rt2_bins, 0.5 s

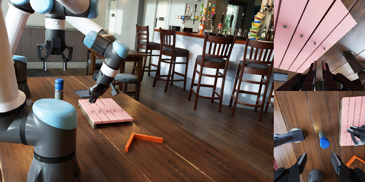R 154 -41 1024, 0 -1 -100, 98 -17 0, 64. L 342 -17 863, -26 33 -91, -87 -50 7, 14. Camera -118 -1097 1239, 52 81 -27, 85 -52 10

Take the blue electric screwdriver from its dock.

0 142 136 109 128 128 128 63 141 220 140 99 106 130 126
